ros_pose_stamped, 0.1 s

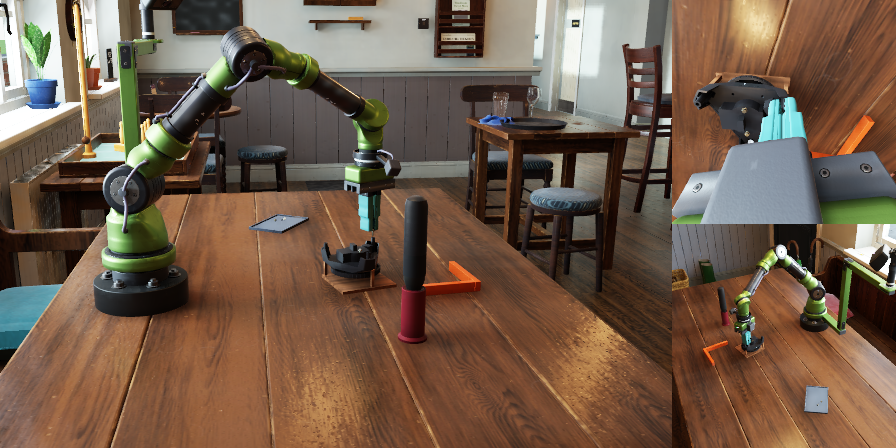R 447 114 102, 0 0 -100, 86 52 0, 5. Camera 201 -1313 489, 12 96 -26, 99 -12 0
pose: {position: {x: 0.4466, y: 0.1145, z: 0.1024}, orientation: {x: 0.491, y: 0.871, z: -0.002, w: 0.001}}
gripper: {position: 0.0046}

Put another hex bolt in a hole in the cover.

pose: {position: {x: 0.4398, y: 0.1144, z: 0.1023}, orientation: {x: 0.491, y: 0.871, z: -0.014, w: 0.029}}
gripper: {position: 0.0002}
